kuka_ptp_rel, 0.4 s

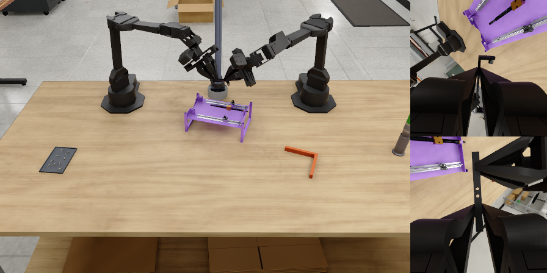R joints 58 6 79 -4 51 80, 348 -22 295, 41 56 -72, 20 72 67, 9. L joints 46 11 79 45 66 -16, 315 22 272, -19 -73 -66, 72 36 -60, 2. Camera 1519 -42 956, -78 -1 -63, -1 100 -1

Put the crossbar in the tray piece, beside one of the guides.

R: PTP_REL {A1 0.01, A2 0.00, A3 -0.10, A4 -0.03, A5 0.07, A6 0.01}
R: GRIP(0.0)
L: PTP_REL {A1 -0.01, A2 -0.03, A3 -0.02, A4 -0.01, A5 -0.02, A6 0.05}
L: GRIP(18.3)
